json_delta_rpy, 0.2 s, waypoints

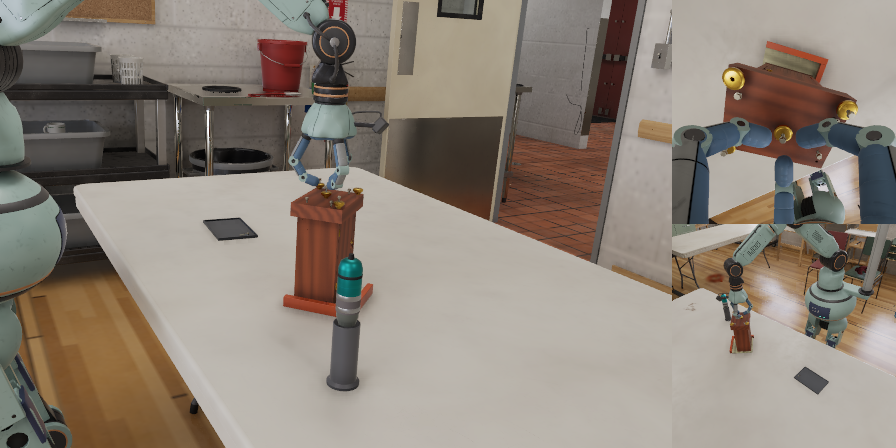R 521 -243 216, 2 1 -100, -90 -43 -2, 26, tips 0 -21 133, 18 10 132, -18 10 133. Base. Camera -50 -1214 494, 50 81 -29, 86 -51 6

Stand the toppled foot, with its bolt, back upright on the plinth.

{"arm": {"position": {"x": -0.6, "y": 0.0, "z": 2.9}, "rotation": {"roll": -0.6, "pitch": 0.8, "yaw": 0.0}, "thumb": {"thumb_x": 0.0, "thumb_y": 0.3, "thumb_z": -0.6}, "index": {"index_x": 0.2, "index_y": 0.1, "index_z": -0.2}, "middle": {"middle_x": -0.1, "middle_y": 0.2, "middle_z": -0.2}}, "base": {"forward": -0.1, "left": 0.1, "turn_left": 0.0}}
